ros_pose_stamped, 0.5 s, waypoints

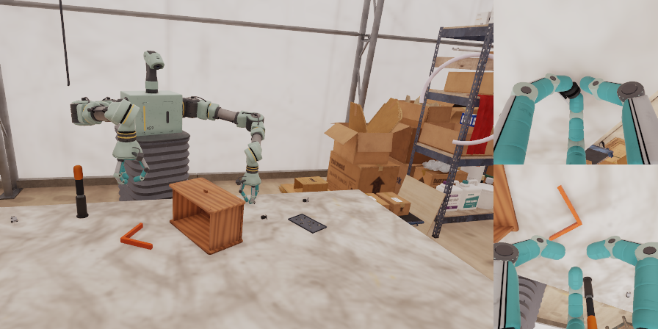R 633 -307 261, -1 0 -100, -36 -93 0, 28, tips 0 -22 133, 19 11 133, -19 11 133. L 528 303 20, 1 -1 -100, -77 -64 0, 12, tips 0 14 145, 12 -6 145, -13 -6 145. Base. Camera 1739 -616 705, -77 56 -31, 57 82 6
right_pose: {position: {x: 0.6332, y: -0.3071, z: 0.2609}, orientation: {x: -0.983, y: 0.185, z: 0.004, w: 0.000}}
right_gripper: {position: 0.0284}
right_thumb: {thumb_x: 0.0000, thumb_y: -0.0220, thumb_z: 0.1327}
right_index: {index_x: 0.0194, index_y: 0.0111, index_z: 0.1327}
right_middle: {middle_x: -0.0193, middle_y: 0.0109, middle_z: 0.1329}
left_pose: {position: {x: 0.5283, y: 0.3034, z: 0.0201}, orientation: {x: 0.905, y: -0.425, z: 0.004, w: 0.002}}
left_gripper: {position: 0.0122}
left_thumb: {thumb_x: 0.0000, thumb_y: 0.0145, thumb_z: 0.1446}
left_index: {index_x: 0.0125, index_y: -0.0062, index_z: 0.1451}
left_middle: {middle_x: -0.0125, middle_y: -0.0061, middle_z: 0.1450}
base: {forward: 0.0000, left: 0.0000, turn_left: 0.000}

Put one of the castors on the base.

right_pose: {position: {x: 0.6331, y: -0.3073, z: 0.2610}, orientation: {x: -0.982, y: 0.187, z: 0.006, w: 0.004}}
right_gripper: {position: 0.0281}
right_thumb: {thumb_x: 0.0000, thumb_y: -0.0224, thumb_z: 0.1327}
right_index: {index_x: 0.0190, index_y: 0.0114, index_z: 0.1324}
right_middle: {middle_x: -0.0198, middle_y: 0.0114, middle_z: 0.1334}
left_pose: {position: {x: 0.5281, y: 0.3034, z: 0.0413}, orientation: {x: 0.954, y: -0.263, z: 0.103, w: 0.100}}
left_gripper: {position: 0.0087}
left_thumb: {thumb_x: 0.0000, thumb_y: 0.0144, thumb_z: 0.1446}
left_index: {index_x: 0.0098, index_y: -0.0055, index_z: 0.1441}
left_middle: {middle_x: -0.0099, middle_y: -0.0058, middle_z: 0.1439}
